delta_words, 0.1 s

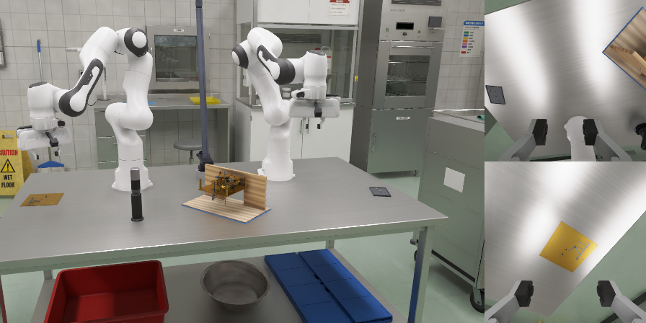R -781 450 1711, 1 100 0, -72 1 -69, 68. L 283 314 1706, 1 100 0, -100 1 -2, 38. Camera 663, 0 26 96, 100 -2 0

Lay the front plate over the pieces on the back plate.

R left 38 down 27 away 31 cw 9 tipleft 1 L right 0
